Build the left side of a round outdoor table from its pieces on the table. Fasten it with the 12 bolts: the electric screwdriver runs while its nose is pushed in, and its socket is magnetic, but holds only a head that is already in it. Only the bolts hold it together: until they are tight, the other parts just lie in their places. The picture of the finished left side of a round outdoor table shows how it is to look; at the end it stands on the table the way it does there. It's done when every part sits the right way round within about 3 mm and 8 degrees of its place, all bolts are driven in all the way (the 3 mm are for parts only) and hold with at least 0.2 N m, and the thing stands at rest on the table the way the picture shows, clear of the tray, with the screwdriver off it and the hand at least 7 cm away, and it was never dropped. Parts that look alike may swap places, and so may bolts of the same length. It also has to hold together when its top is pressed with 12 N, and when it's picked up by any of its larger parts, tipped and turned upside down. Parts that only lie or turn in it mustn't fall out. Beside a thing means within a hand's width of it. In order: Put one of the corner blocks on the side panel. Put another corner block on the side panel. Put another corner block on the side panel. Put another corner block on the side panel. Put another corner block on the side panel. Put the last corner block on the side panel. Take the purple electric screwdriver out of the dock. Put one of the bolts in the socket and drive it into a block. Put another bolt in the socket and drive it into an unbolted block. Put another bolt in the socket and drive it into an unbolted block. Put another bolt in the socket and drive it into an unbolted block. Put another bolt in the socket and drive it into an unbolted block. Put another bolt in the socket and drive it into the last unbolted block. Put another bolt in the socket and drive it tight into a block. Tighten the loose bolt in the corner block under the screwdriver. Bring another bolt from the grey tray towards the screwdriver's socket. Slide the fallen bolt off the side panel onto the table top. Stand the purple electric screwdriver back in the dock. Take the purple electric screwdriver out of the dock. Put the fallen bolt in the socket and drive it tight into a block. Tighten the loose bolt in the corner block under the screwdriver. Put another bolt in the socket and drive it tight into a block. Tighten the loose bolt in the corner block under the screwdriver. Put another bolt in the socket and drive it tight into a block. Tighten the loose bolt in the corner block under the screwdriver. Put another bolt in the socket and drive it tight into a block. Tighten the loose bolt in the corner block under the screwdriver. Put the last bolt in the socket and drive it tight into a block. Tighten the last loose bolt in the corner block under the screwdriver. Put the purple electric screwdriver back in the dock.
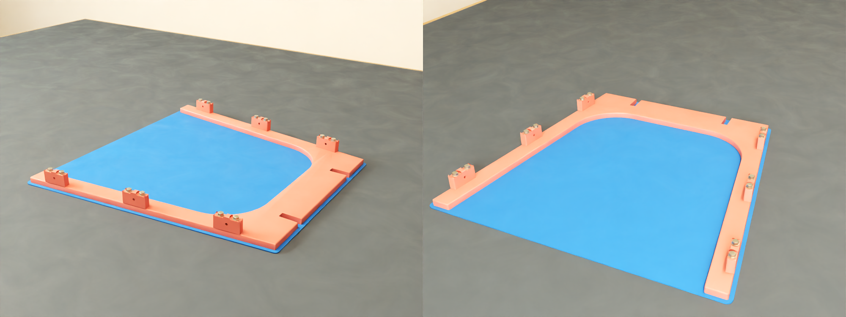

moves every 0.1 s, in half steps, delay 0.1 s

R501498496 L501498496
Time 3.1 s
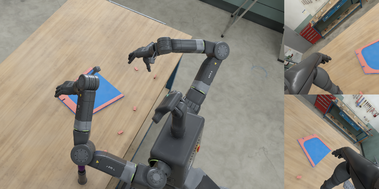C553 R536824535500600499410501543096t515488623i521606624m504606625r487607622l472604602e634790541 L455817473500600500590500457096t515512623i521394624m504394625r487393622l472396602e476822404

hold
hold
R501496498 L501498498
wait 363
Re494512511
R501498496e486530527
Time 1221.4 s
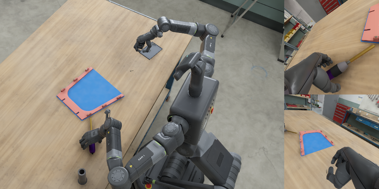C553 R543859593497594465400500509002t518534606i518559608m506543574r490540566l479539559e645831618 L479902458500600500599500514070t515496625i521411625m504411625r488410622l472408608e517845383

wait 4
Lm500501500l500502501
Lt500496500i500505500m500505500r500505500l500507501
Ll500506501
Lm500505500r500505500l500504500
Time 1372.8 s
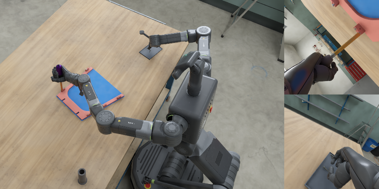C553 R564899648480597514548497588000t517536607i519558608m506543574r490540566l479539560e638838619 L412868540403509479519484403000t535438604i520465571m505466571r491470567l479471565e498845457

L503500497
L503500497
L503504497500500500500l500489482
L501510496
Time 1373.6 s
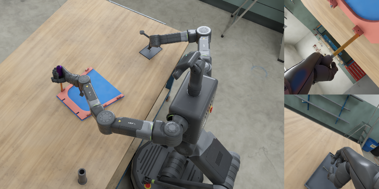C553 R564899648480597514548497588000t517536607i519558608m506543574r490540566l479539560e638838619 L412869540403509479520484403000t535438604i520465571m506466571r491470567l479472565e499847457

L500500497498502499500
L501494498
L501494498l499489483
hold
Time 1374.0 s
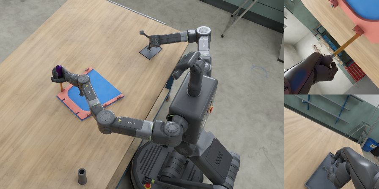C553 R564899648480597514548497588000t517536607i519558608m506543574r490540566l479539560e638838619 L412869540403510479519484403000t535438604i520465571m506466571r491470567l479472565e498845457

L503508497500500503500
L504516495499500504500
hold
L501508498
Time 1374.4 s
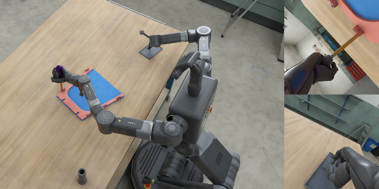C553 R564899648480597514548497588000t517536607i519558608m506543574r490540566l479539560e638838619 L412869540403509479519484403000t535438604i520465571m506466571r491470567l479471565e498846457

L500500497498500499500
L500494497
L501494498
L501500498
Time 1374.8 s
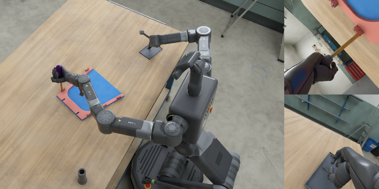C553 R564899648480597514548497588000t517536607i519558608m506543574r490540566l479539560e638838619 L412869540403510479520484403000t535438604i520465571m505466571r491470567l479472565e498846458

L503510497
L504516495499502504500r499489485
L501516496
L501510496499500502500
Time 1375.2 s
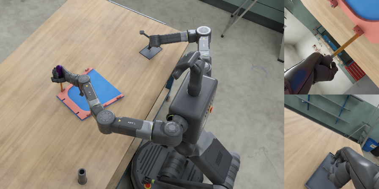C553 R564899648480597514548497588000t517536607i519558608m506543574r490540566l479539560e638838619 L412869540403509479520484403000t535438604i520465571m506466571r491470567l479471565e498846457

L500502497498500499500
L501496498
L501494498500502500500
L503500497
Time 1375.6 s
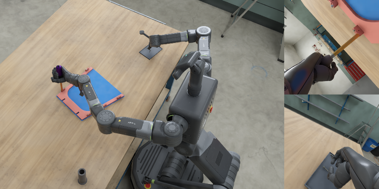C553 R564899648480597514548497588000t517536607i519558608m506543574r490540566l479539560e638838619 L412869540403510479520484403000t535438604i520465571m505466571r491470567l479471565e498846458

L503510497499500502500
L503516497497500503500
L503514497
L503508497
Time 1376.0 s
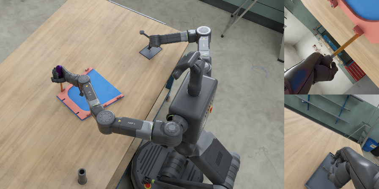C553 R564899648480597514548497588000t517536607i519558608m506543574r490540566l479539560e638838619 L412869540403509479520484403000t535438604i520465571m505466571r491470567l479471565e498846457

L501500498
L501494498500502500500
hold
L503500497500500500500r499490484
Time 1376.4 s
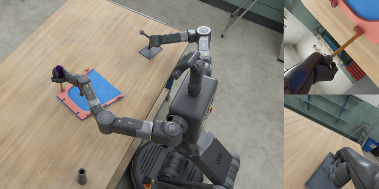C553 R564899648480597514548497588000t517536607i519558608m506543574r490540566l479539560e638838619 L412869540403510479519484403000t535438604i520465571m505466571r491470567l479471565e498846457

L503510497499500502500m500491487
L504516495497500503500
hold
L503510497499500502500l500489483
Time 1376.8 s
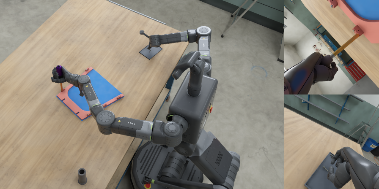C553 R564899648480597514548497588000t517536607i519558608m506543574r490540566l479539560e638838619 L412869540403509479520484403000t535438604i520465571m506466571r491470567l479471565e498847457

L503504497499498502500e502496507
L503500497498494499500
L503496497498494499500i502491486
L503496497498496499500
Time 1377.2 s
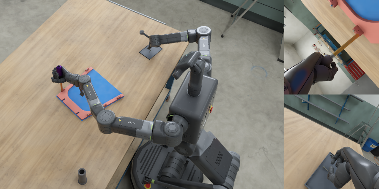C553 R564899648480597514548497588000t517536607i519558608m506543574r490540566l479539560e638838619 L412869539403510477522484404000t535438604i520465571m505466571r491470567l479471565e499846458

L503494497m500491486
L503492497
L503488497
L503486497
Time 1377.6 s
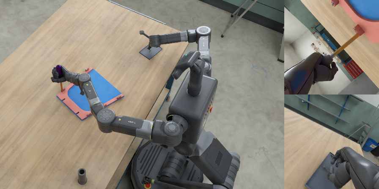C553 R564899648480597514548497588000t517536607i519558608m506543574r490540566l479539560e638838619 L412868539404510475524484404000t536438604i520465571m506466571r491470567l479471565e499845459

L503484497
hold
hold
L500496497l499490483
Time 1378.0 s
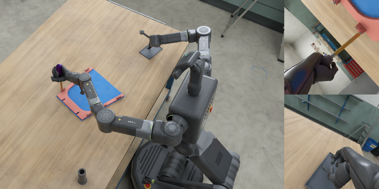C553 R564899648480597514548497588000t517536607i519558608m506543574r490540566l479539560e638838619 L412867539404509475524484404000t536438604i520465571m506466571r491470567l479471565e498844458

Li501491486
L501496498501500498500
hold
hold
hold
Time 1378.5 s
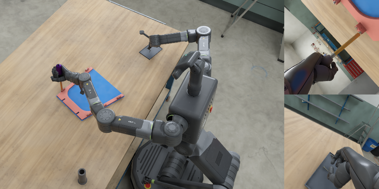C553 R564899648480597514548497588000t517536607i519558608m506543574r490540566l479539560e638838619 L412867539404510475524484404000t536438604i520465571m506466571r491470567l479471565e498844458

hold
hold
hold
Lr498490484
hold
hold
hold
hold
hold
hold
hold
Lr499489484
hold
hold
hold
hold
hold
hold
hold
hold
Lm499492486l500489482
hold
hold
hold
hold
hold
hold
hold
hold
hold
Lm500491485
hold
hold
Lr499489485
hold
hold
Ll499490483
hold
hold
Lm500491486
hold
hold
hold
Lr499490484
hold
hold
hold
hold
hold
hold
hold
hold
hold
hold
hold
Ll500489482
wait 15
Ll499490483
hold
hold
hold
hold
hold
hold
hold
hold
hold
hold
hold
hold
Li501491486
hold
hold
hold
hold
hold
hold
Ll500489482
hold
Lr499490483
hold
hold
hold
hold
hold
hold
hold
hold
hold
Lr499490484
hold
hold
R500500497t500497500i499503500
R496506499 Ll499490483
R493512499500498500500
R490516500
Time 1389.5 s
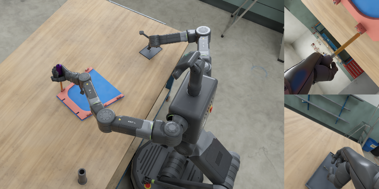C553 R563900648480597514548497588004t517533607i518561608m506543574r490540566l479539560e638838619 L412867539404510475524484404000t535438604i520465571m505466571r491470567l479471565e498844459

R490516500500498500500
R493512499
R496506499
hold
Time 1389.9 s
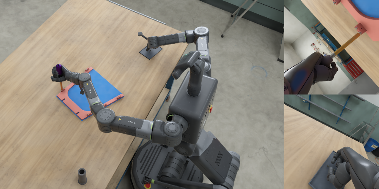C553 R561904648480597514547497588004t517533607i518561608m506543574r490540566l479539560e636839619 L412867539404510475524484404000t535438604i520465571m505466571r491470567l479471565e498844459

R500500497
R501504498
R501508498
R501510498
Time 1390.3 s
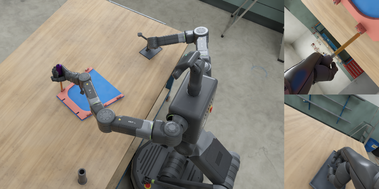C553 R561905648480597514547497588004t517533607i518561608m506543574r490540566l479539560e635840619 L412867539404510475524484404000t535438604i520465571m505466571r491470567l479471565e498844459

R500508497
R501508496
R503508497 Li501492485
R501510498
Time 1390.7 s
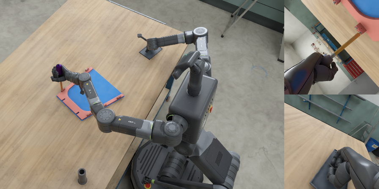C553 R561907648480597514547497588004t517533607i518561608m506543574r490540566l479539560e635840619 L412867539404510475524484404000t535438604i520465571m505466571r491470567l479471565e498844459

R503510500
R503512500
R503514500t500501501i500498500 Ll500489483
Rt501503500i501496499m500500499r500500499l500500499
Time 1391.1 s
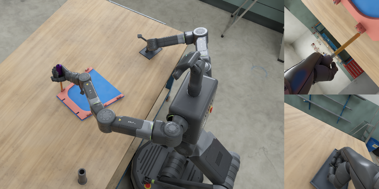C553 R561908648479597514547497588003t517534605i518561608m506543574r490540566l479539560e634841619 L412867539404510475524484404000t535438604i520465571m505466571r491470567l479471565e499844459

Rt501507498i501492497m501500497r500500497l500500498
Rt501511495i502489494l501500497
Rt501511496i502490495m500500497r500500497
R504508498500498500500t501510496i502491496m500500497r500500497l501501497 Lr498489485
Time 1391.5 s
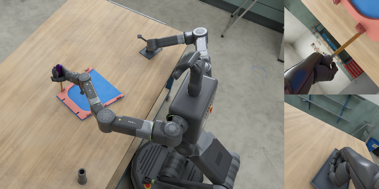C553 R561909648480597514547497588000t518540602i519554604m507543571r490540563l479539557e634841619 L412867539404510475523484404000t535438604i520465571m505466571r491470567l479471565e499844459

Rt501511496m500500497 Li501491486
Rt501511495i502490495m500500497r500500497l500500498
Rt501513494i502488494m500500497r500500497l500500498
Rm500500497l500500498 L501496498
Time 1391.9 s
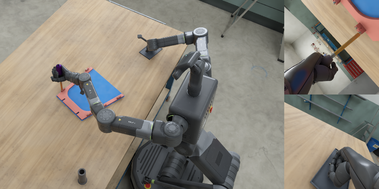C553 R561908648479597514546497589000t519541603i519554605m507543568r490540560l479539555e635841619 L412867539404510475524484404000t535438604i519465571m505466571r491470567l479471565e499844459

Rm500500497r500501497l500501498
Rt501513493i502487493m500500497l500501498
Rm500501498 Lr499489484
Rr500501499l500501499
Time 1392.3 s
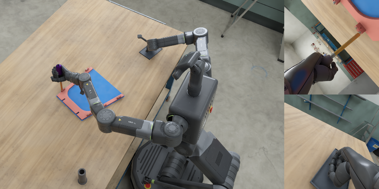C553 R561908648479597514546497589000t518541603i520554605m507544564r490541557l479540552e635841619 L412867539404510475524484404000t535438604i519465571m505466571r491470567l479471565e499844459

Rm500501499
Rm500501499r500501499l500501499
Rr499501499
hold
Rr500501499
Ll499490482
Rr500501500
R504508498 Li502491486
R504502498
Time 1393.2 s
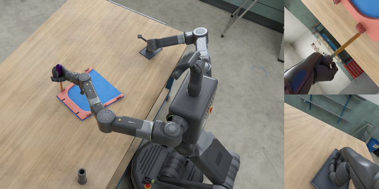C553 R561908648479597514546497589000t518541603i519554605m507545563r490543556l478542551e635841619 L412867539404510475524484404000t535438604i519465571m505466571r491470567l479471565e498844459

R504494498t502513492
R504484498 Lm500491487
R501478498
R500476497t502514491
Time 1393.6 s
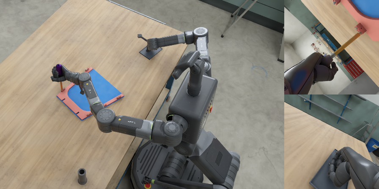C553 R561907648480597514546497589000t518541604i519553606m507545563r490543556l478542551e635841619 L412867539404510475524484404000t536438604i520465571m506466571r491470567l479472565e498844459

R500478497t502516490i503486491
hold
hold
hold
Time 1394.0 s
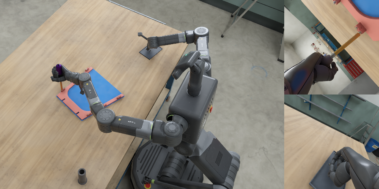C553 R561904648480597514546497589000t518541605i519553607m507545562r490543556l478542551e636840619 L412867539404510475524484404000t536438604i520465571m506466571r491470567l479472565e498844458

hold
Rt503516489 Li501491486
hold
Lm500491486
hold
Lr499489484
Ll500489482
hold
R501494498
R501484498
R500472497
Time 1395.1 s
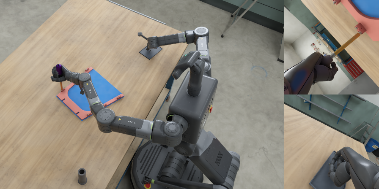C553 R561904648480597514546497589000t518542605i519553607m507545562r490543556l478542551e636840619 L412867539404510475524484404000t536438604i520465571m506466571r491470567l479471565e498844458

R494460485497492503500
R485454467494482508500
R468460441487468513500
R455470419482456516500
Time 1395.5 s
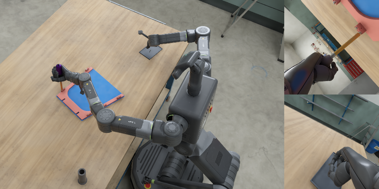C553 R559897646477597511542500591000t518542605i519553607m507545562r490543556l478542551e638838619 L412867539404510475524484404000t536438604i520465571m506466571r491470567l479471565e498844458

R445478409480448518500
R444480408481446520500
R443480405479448522500 L501484498
R445482403478448521500e503492500 L504470498m499491486
